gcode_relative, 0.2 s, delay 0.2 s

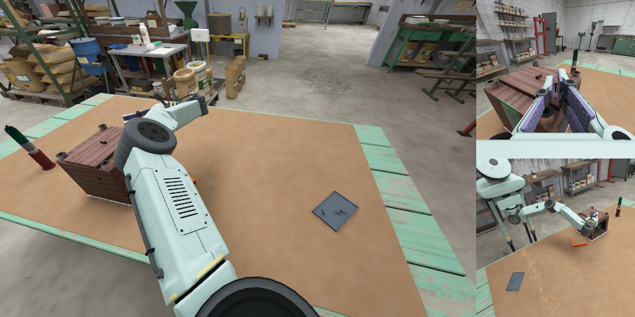R 685 528 242, -49 87 -11, 87 49 1, 6. Base. Head 14 43. Camera 237 20 582, 71 17 -68, 24 -97 0

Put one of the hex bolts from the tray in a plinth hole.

G91 G1 X0.0 Y0.0 Z-3.0 A0.0 B0.0 C0.0 S4.3
